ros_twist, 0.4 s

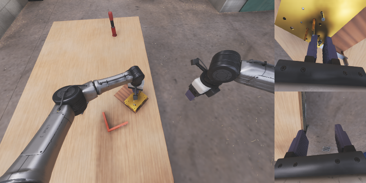R 451 -251 282, 0 0 -100, 46 -89 0, 60. L 578 22 60, 0 1 -100, 19 98 1, 16. Base. Head 2 62. Camera 224 2 706, 47 2 -88, 3 -100 0

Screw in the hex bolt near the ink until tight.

right_twist: {linear: {x: 0.000, y: 0.000, z: 0.000}, angular: {x: 0.00, y: 0.00, z: 0.00}}
right_gripper: {position: 0.060}
left_twist: {linear: {x: 0.002, y: 0.000, z: -0.003}, angular: {x: 0.00, y: 0.00, z: -0.81}}
left_gripper: {position: 0.012}
cmd_vel: {linear: {x: 0.000, y: 0.000}, angular: {z: 0.000}}
head: {pan: 0.00, tilt: 0.00}
